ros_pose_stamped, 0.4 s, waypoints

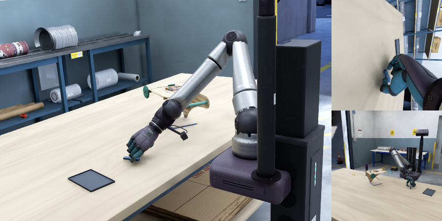R 462 175 3, 60 15 -78, -23 97 1, 15, tips 17 25 106, 17 68 107, 7 43 74, -10 40 66, -21 39 59. Base. Camera -556 1250 622, 60 -75 -28, -79 -60 -6
pose: {position: {x: 0.4622, y: 0.1749, z: 0.0032}, orientation: {x: -0.111, y: 0.938, z: 0.041, w: 0.326}}
gripper: {position: 0.0154}
thumb: {thumb_x: 0.0171, thumb_y: 0.0254, thumb_z: 0.1059}
index: {index_x: 0.0171, index_y: 0.0684, index_z: 0.1073}
middle: {middle_x: 0.0065, middle_y: 0.0432, middle_z: 0.0740}
ring: {ring_x: -0.0097, ring_y: 0.0403, ring_z: 0.0661}
little: {little_x: -0.0215, little_y: 0.0392, little_z: 0.0593}
base: {forward: 0.0000, left: 0.0000, turn_left: 0.000}

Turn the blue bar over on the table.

pose: {position: {x: 0.4622, y: 0.1749, z: -0.0028}, orientation: {x: -0.112, y: 0.940, z: 0.042, w: 0.320}}
gripper: {position: 0.0157}
thumb: {thumb_x: 0.0170, thumb_y: 0.0252, thumb_z: 0.1060}
index: {index_x: 0.0171, index_y: 0.0685, index_z: 0.1074}
middle: {middle_x: 0.0065, middle_y: 0.0433, middle_z: 0.0738}
ring: {ring_x: -0.0097, ring_y: 0.0405, ring_z: 0.0659}
little: {little_x: -0.0213, little_y: 0.0392, little_z: 0.0594}
base: {forward: -0.0002, left: -0.0002, turn_left: 0.000}
